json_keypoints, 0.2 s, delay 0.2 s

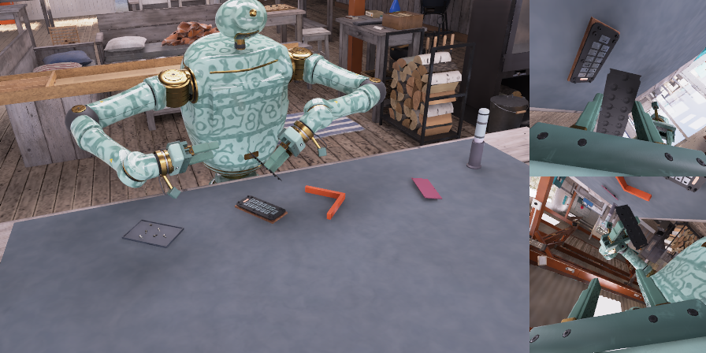R 458 -265 991, 1 100 -1, -71 0 -71, 57. L 480 -94 903, -2 -79 -62, 57 -52 64, 47. Base. Camera 1531 -666 1503, -78 41 -47, 49 87 -5
{"right": {"points": [457.5, -385.5, 991.4, 485.8, -265.5, 1018.0, 431.1, -265.4, 963.3]}, "left": {"points": [483.0, 0.1, 976.6, 499.7, -111.8, 924.2, 461.3, -77.0, 881.1]}, "base": [0.0, 0.0, 0.000]}

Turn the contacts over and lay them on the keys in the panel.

{"right": {"points": [458.3, -448.4, 990.6, 486.1, -328.4, 1017.6, 431.4, -328.4, 962.9]}, "left": {"points": [483.7, -66.8, 962.6, 496.4, -138.7, 862.3, 468.6, -86.9, 841.1]}, "base": [0.0, 0.1, 0.000]}
